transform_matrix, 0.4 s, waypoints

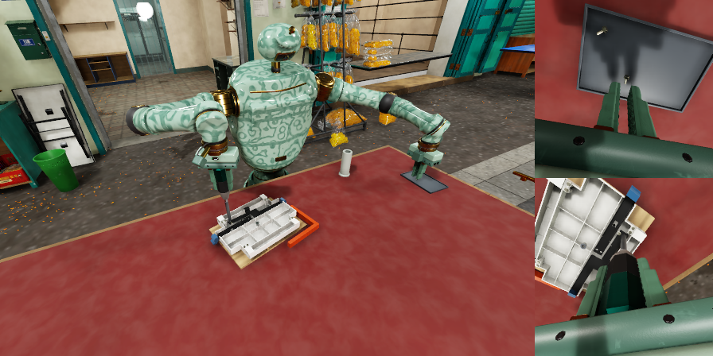R 471 -349 181, -1 1 -100, -49 -87 0, 33. L 558 425 32, -1 0 -100, 100 -3 -1, 11. Base. Camera 1079 -452 598, -77 32 -55, 41 91 -5
right matrix: 0.869 -0.494 -0.011 0.471 -0.494 -0.869 0.010 -0.349 -0.015 -0.003 -1.000 0.181; gripper: 0.033
left matrix: 0.032 0.999 -0.009 0.558 0.999 -0.032 0.000 0.425 -0.001 -0.009 -1.000 0.032; gripper: 0.011
base: 0.000 0.000 0.000

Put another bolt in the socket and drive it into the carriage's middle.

right matrix: 0.869 -0.494 -0.009 0.471 -0.494 -0.869 0.007 -0.349 -0.011 -0.002 -1.000 0.180; gripper: 0.000
left matrix: 0.051 0.999 -0.005 0.556 0.999 -0.051 0.003 0.425 0.002 -0.005 -1.000 0.016
